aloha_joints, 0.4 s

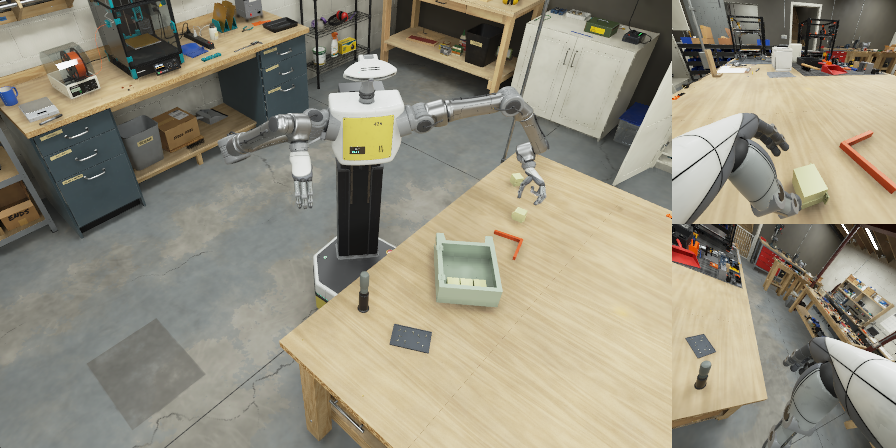R joints 73 72 -28 104 -103 100 -138, 576 -276 521, 0 0 -100, 100 0 0, 104, tips 9 -10 133, 25 112 135, 7 113 135, -11 113 131. L joints -9 103 -83 68 -109 -54 -87, 200 771 95, 42 -40 -82, -69 -72 0, 64, tips 12 -11 134, 26 -91 135, 7 -91 135, -11 -44 71. Torso joints 759. Base. Camera 1860 -277 1554, -73 6 -68, 9 100 -1
[-0.151, 1.794, -1.451, 1.194, -1.907, -0.950, -1.517, 0.62, 0.012, -0.011, 0.134, 0.026, -0.091, 0.135, 0.007, -0.091, 0.135, -0.011, -0.044, 0.071, 1.279, 1.262, -0.494, 1.813, -1.802, 1.748, -2.406, 1.00, 0.009, -0.010, 0.133, 0.025, 0.112, 0.135, 0.007, 0.113, 0.135, -0.011, 0.113, 0.131, 0.759, 0.000, 0.000, 0.000]

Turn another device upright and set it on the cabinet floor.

[-0.136, 1.751, -1.434, 1.205, -1.890, -0.905, -1.570, 0.62, 0.012, -0.010, 0.134, 0.026, -0.091, 0.135, 0.007, -0.092, 0.135, -0.011, -0.044, 0.071, 1.279, 1.262, -0.494, 1.812, -1.802, 1.748, -2.406, 1.00, 0.009, -0.010, 0.133, 0.025, 0.112, 0.135, 0.007, 0.113, 0.135, -0.011, 0.113, 0.131, 0.759, 0.000, 0.000, 0.000]
